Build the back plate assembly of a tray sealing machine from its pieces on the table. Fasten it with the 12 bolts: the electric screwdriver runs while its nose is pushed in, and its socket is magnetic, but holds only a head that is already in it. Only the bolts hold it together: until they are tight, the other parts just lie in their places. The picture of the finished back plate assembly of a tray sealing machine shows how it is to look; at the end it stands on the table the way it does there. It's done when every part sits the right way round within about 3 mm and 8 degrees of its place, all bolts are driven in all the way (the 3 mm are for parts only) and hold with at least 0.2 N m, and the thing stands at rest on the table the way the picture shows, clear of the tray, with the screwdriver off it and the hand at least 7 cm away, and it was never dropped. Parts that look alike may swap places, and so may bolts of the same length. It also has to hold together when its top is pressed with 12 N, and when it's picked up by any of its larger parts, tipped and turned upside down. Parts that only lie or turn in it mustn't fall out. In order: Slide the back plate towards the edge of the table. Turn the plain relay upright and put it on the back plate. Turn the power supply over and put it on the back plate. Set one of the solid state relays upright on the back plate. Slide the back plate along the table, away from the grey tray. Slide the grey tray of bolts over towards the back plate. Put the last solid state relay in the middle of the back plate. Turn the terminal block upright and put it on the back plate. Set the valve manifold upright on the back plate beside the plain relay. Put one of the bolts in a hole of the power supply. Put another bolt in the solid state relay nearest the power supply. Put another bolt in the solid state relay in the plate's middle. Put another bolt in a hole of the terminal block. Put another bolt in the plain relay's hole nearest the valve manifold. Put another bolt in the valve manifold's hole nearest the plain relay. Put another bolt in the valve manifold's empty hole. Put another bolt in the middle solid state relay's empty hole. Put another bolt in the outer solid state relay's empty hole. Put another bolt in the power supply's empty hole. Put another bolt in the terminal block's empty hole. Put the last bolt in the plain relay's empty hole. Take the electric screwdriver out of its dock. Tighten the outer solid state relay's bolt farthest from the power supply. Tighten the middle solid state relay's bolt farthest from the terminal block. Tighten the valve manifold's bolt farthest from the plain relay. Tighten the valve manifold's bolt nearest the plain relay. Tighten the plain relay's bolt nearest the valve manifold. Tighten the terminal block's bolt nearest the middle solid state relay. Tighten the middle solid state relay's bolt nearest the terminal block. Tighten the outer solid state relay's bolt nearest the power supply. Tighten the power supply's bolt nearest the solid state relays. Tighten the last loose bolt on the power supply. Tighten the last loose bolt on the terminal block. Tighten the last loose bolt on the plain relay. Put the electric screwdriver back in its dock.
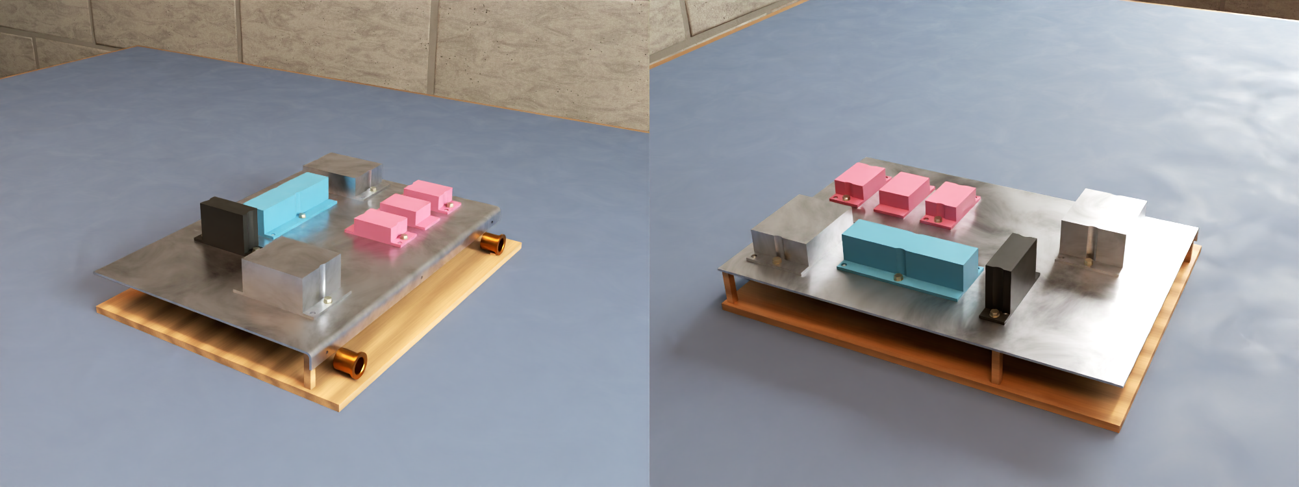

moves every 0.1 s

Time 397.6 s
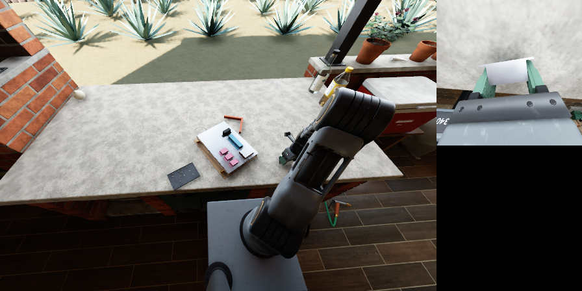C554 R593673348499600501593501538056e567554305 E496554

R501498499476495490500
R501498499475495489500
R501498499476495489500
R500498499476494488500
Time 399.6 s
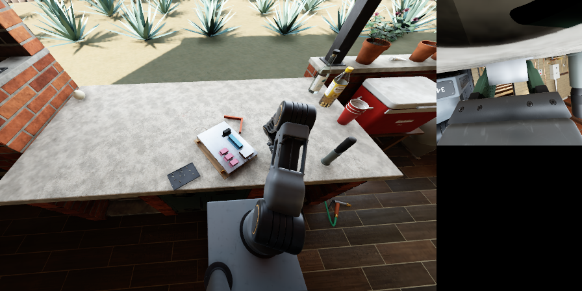C554 R593676349545558432583500555056e558580332 E496554

R500501500
hold
hold
R500500499
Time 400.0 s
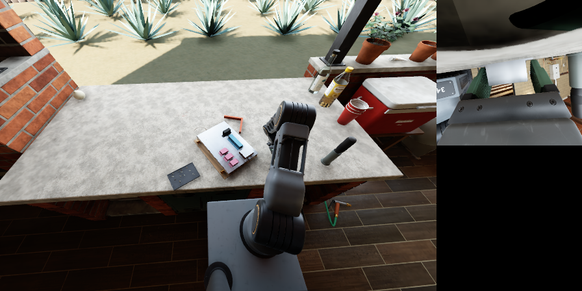C554 R593676349545558432583500555078e558580332 E496554

hold
hold
hold
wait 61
R500499500501500501500
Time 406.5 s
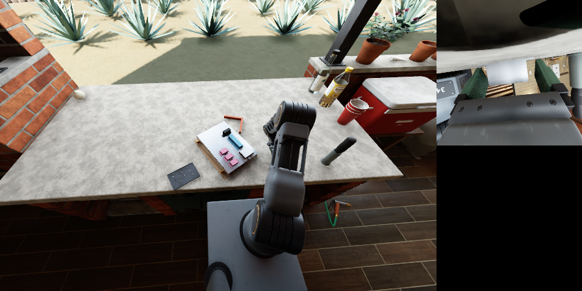C554 R593676348545559432583500555089e558580332 E496554

R500498500504500503480
R500498500508500505500
R499499501512500508500
R499500501517500511500
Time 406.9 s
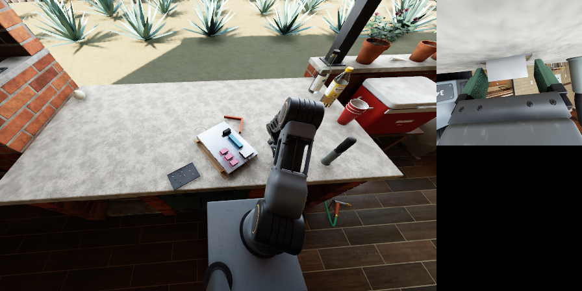C554 R593676349538572442583500555082e559575328 E496554

R499501501520501513500
R500501501521500514500
R499502502521500514500
R498502502521500514500
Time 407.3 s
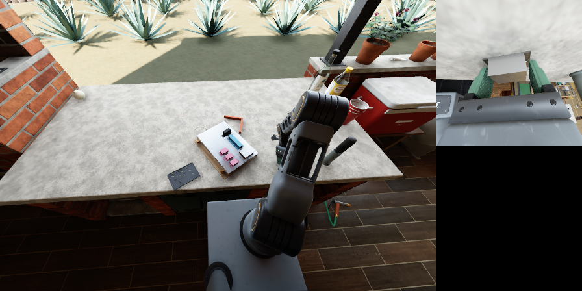C554 R593676349521592468583501555069e562564319 E496554

R498502501521500514500
R499502501520500513500
R500503502517500511500
R500503501512500508500
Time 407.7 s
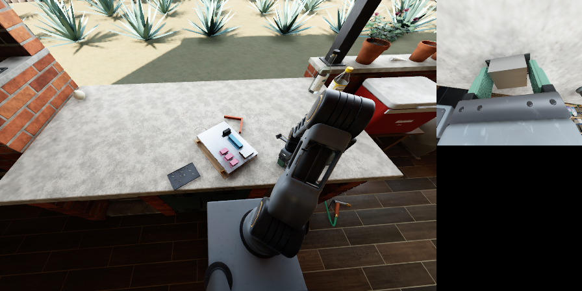C554 R592678350503600494583501555069e566558311 E496554

R500503501508500505500
R499504500504500503500
R499504500
hold
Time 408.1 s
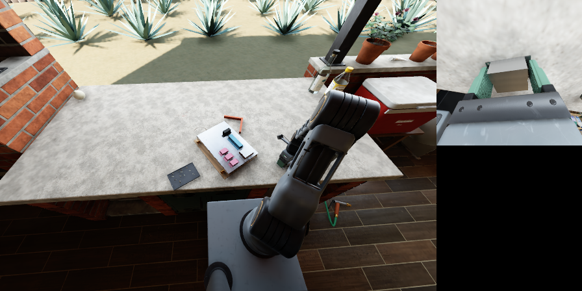C554 R592679350499600499583501555069e568558310 E496554

R500500500500500500460
R500499500500500500460
R500500500500500500460
R500500500
R500500500500500500460
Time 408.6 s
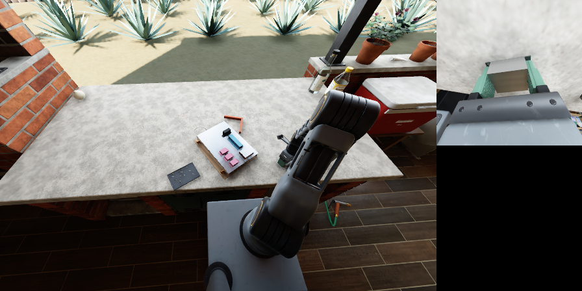C554 R592679350499600499583501555057e568559310 E496554

R500500500500500500460
R500500500500500500490
R500500500500500500490
R500498500500500500490
R500496500
R498489500500503500500
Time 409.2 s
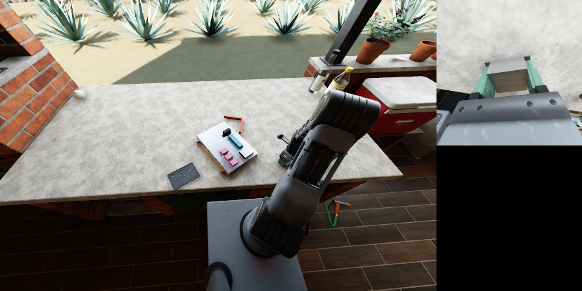C554 R592679350500600499583501555056e568558310 E496554

R496480501500506500500
R493470502500510500500
R489463504500515500500
R486461505500519500500
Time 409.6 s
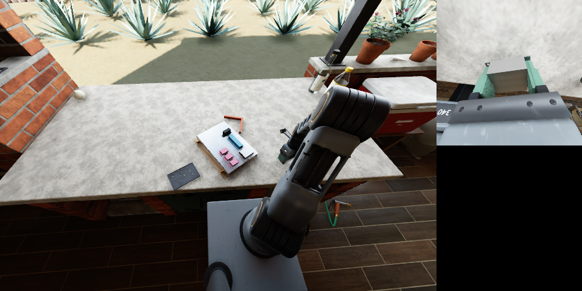C554 R589667351500600500591500542056e563551304 E496554

R483463506500521500500
R479470507500522501500
R473480509500524501500
R468489511500526500500
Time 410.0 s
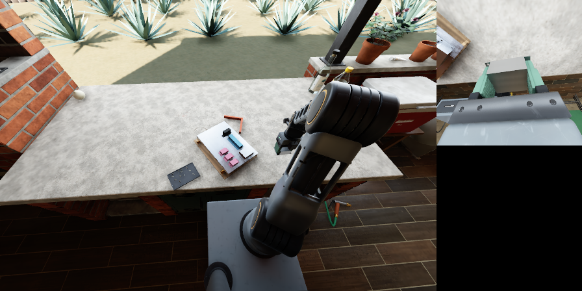C554 R581654353499600500599501514056e555546298 E496554

R466495512500528500500
R465499512500528501500
R464500512500528501500
R464500512500528500500
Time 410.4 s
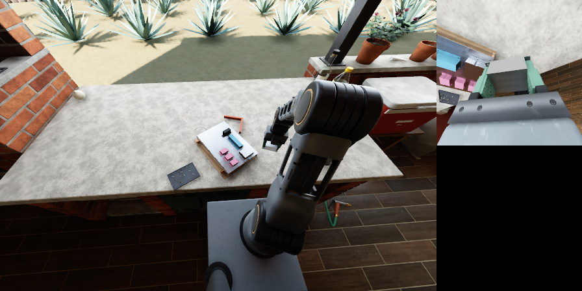C554 R564653359500600500595500468056e549545299 E496554

R464499512500529500500
R464499512500529501500
R463499513500528501500
R463499513501528500500
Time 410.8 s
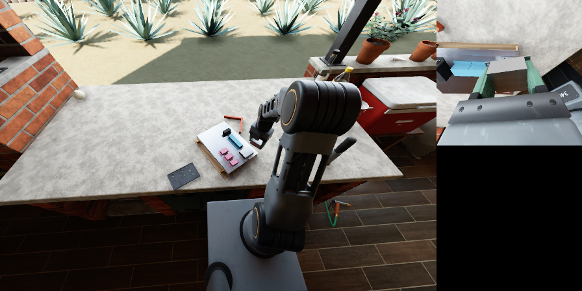C554 R548653364500600499572500431056e543546302 E496554

R464500512500529500500
R464500512500529500500
R464500513500528500500
R464499513501528501500
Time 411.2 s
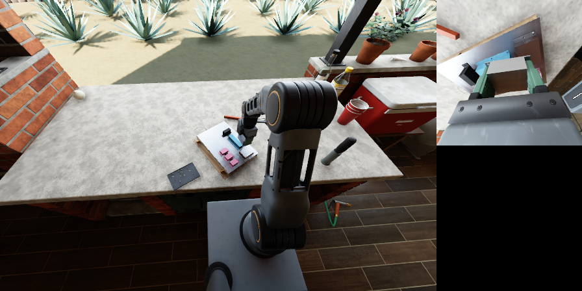C554 R532653369500600499537499407056e537548305 E496554

R465499512501528501500
R464499512500528500500
R464499512500529500500
R464499512500529500500
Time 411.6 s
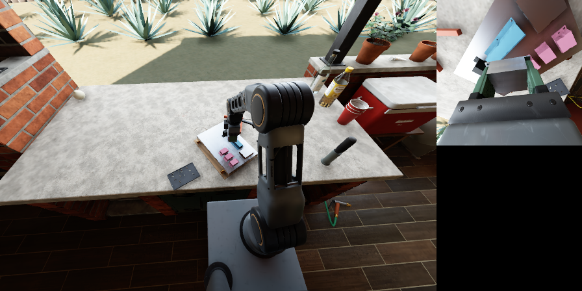C554 R517653375500600500495500400056e531551309 E496554

R465500512500528500500
R466502512501528501500
R467505511501528501500
R471509510500528500500
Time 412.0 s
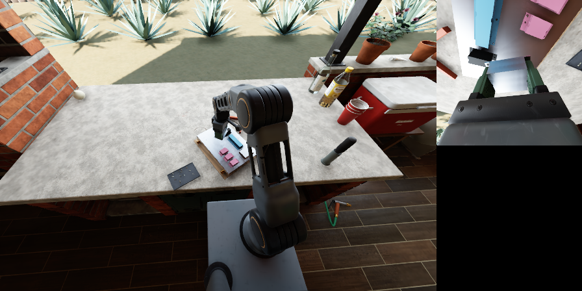C554 R501654380500600500454500411056e523556313 E496554

R474515509500528500500
R479519507500525500500
R484519505500520500500
R490515503500514501500
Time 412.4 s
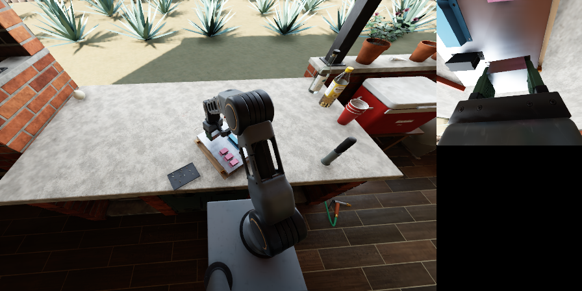C554 R492662383501600499425500434056e518564318 E496554

R495509501501508501500
R498504501501504500500
hold
hold
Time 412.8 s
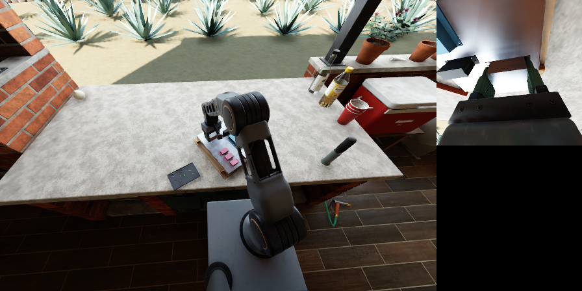C554 R491665383500600500420500441056e517565320 E496554

hold
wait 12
R499500501
R498502502
R497503503
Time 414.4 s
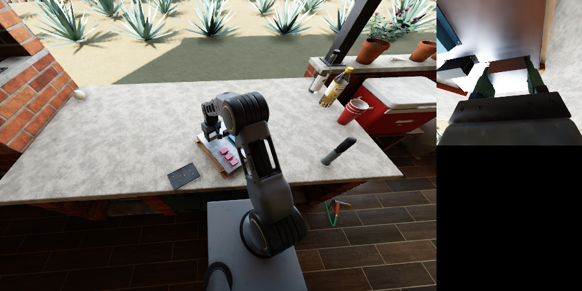C554 R490665384500600500420500440056e516566320 E496554

R497503503
R497503503501500500500
R498503503
R498503503
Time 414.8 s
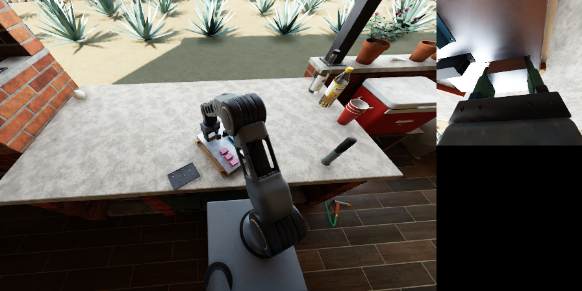C554 R489667385500600501420501440056e516568321 E496554

R498503503
R498504502
R499504501
R499503501
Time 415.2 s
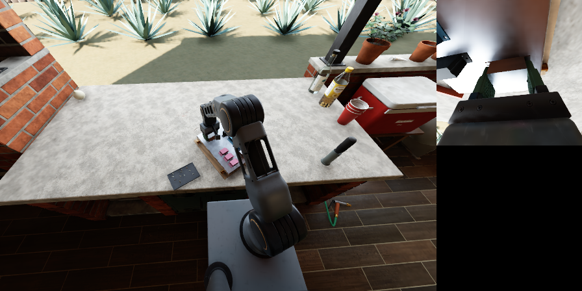C554 R488669386500600501420501440056e515570322 E496554

R500502501
R500499500
hold
hold
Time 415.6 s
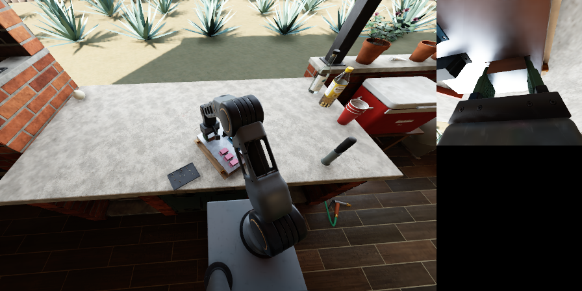C554 R488669386500600501420501440056e515570322 E496554

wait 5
R500500500
R500501500
R500502500
R499503500500499499500
R499503500
R500502500500499500500
hold
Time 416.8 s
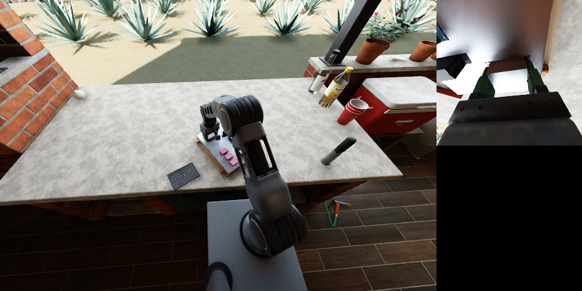C554 R488670386500600500420501440056e515570323 E496554

R501502500500501500500
hold
R500502501500502500500
hold
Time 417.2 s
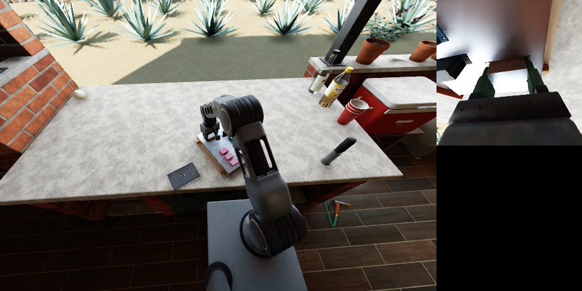C554 R488670386500600500419501441056e515570323 E496554

R499502501
hold
R499502500500500500500
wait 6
R499502500500500500514
hold
hold
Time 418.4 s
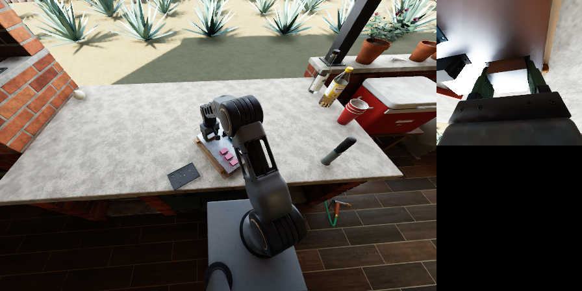C554 R488670386500600500420500441060e515570323 E496554

hold
R501500500501500500516
R501498500
R500496500
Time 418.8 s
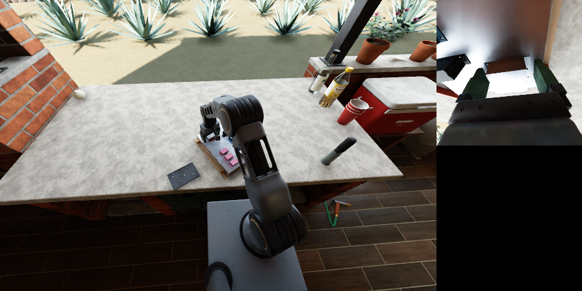C554 R488670386500600501420501441085e515570323 E496554

R500492500
R500488500
R500486500
R500487500
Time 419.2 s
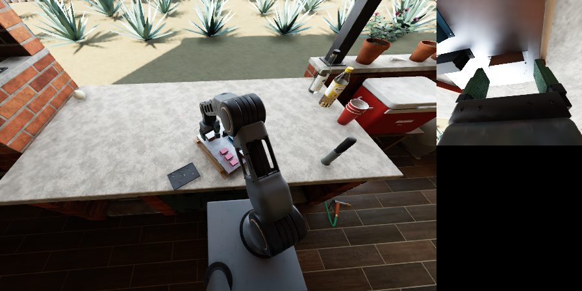C554 R488665386500600501420501441085e515568321 E496554

R500490500
R501494500
R501497500
hold
